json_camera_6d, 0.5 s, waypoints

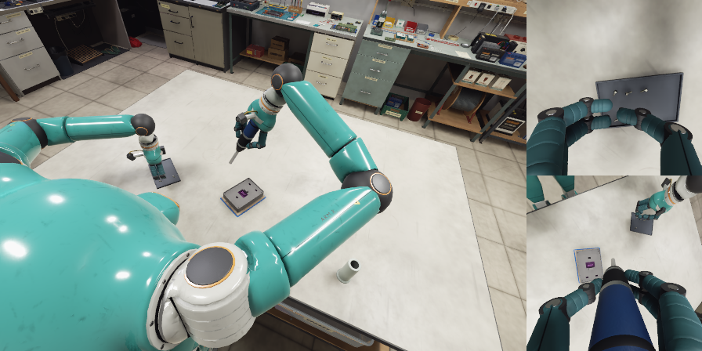R -53 -111 718, -45 45 77, -54 -82 16, 27, tips 0 -23 144, 12 21 146, -12 22 146. L -406 -7 931, -9 66 75, -36 -72 60, 5, tips 0 12 129, 12 -10 131, -12 -11 131. Base. Camera 1530, 8 -66 -74
{"right": {"position": [-0.053, -0.111, 0.718], "rotation": [-0.707, 0.342, -0.619, -0.542, -0.825, 0.163], "gripper": 0.027, "thumb": [0.000, -0.023, 0.144], "index": [0.012, 0.021, 0.146], "middle": [-0.012, 0.022, 0.146]}, "left": {"position": [-0.406, -0.007, 0.931], "rotation": [-0.929, 0.218, -0.301, -0.361, -0.718, 0.595], "gripper": 0.005, "thumb": [0.000, 0.012, 0.129], "index": [0.012, -0.010, 0.131], "middle": [-0.012, -0.011, 0.131]}, "base": [0.000, 0.000, 0.000]}

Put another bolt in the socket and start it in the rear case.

{"right": {"position": [-0.107, -0.145, 0.732], "rotation": [-0.690, 0.360, -0.628, -0.545, -0.830, 0.122], "gripper": 0.012, "thumb": [0.000, 0.008, 0.129], "index": [0.012, -0.002, 0.137], "middle": [-0.012, -0.003, 0.136]}, "left": {"position": [-0.406, -0.007, 0.931], "rotation": [-0.929, 0.218, -0.300, -0.361, -0.718, 0.595], "gripper": 0.005, "thumb": [0.000, 0.012, 0.129], "index": [0.012, -0.011, 0.131], "middle": [-0.012, -0.011, 0.131]}, "base": [0.000, 0.000, 0.000]}
